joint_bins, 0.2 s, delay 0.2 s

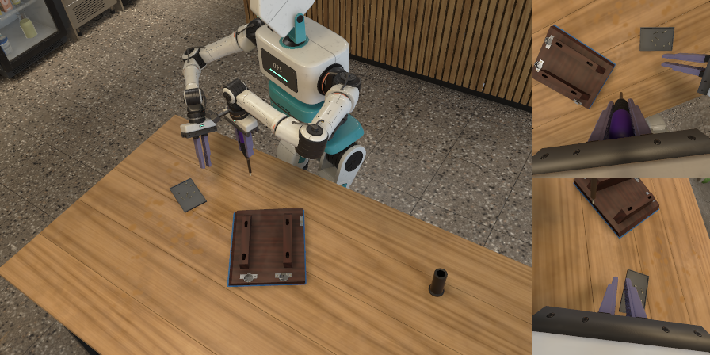R joints 58 44 -66 113 -113 67 -31, 476 -73 116, 26 45 -86, 96 0 29, 16. L joints 99 32 -82 112 -78 99 -96, 381 97 254, -1 -1 -100, 4 -100 1, 31. Torso joints 354. Base. Camera 974 1223 1479, -34 -59 -74, -80 59 -10

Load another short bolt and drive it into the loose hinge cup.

142 107 117 94 136 143 78 22 124 156 130 136 125 131 108 47 128 128 128 128
